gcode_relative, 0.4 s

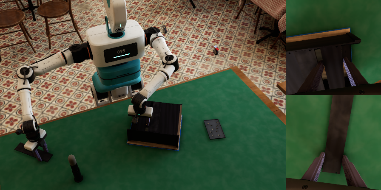R 399 -584 773, 0 0 -100, -73 68 0, 52. L 473 0 879, -19 12 -97, -51 -86 0, 59. Base. Camera 1451 -347 2160, -66 24 -71, 36 93 -2

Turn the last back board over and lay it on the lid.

T1 G91 G1 X0.0 Y0.0 Z0.0 A0.0 B0.0 C0.0 S42.4
T2 G91 G1 X-7.6 Y-3.4 Z20.2 A0.0 B-0.5 C0.0 S58.8
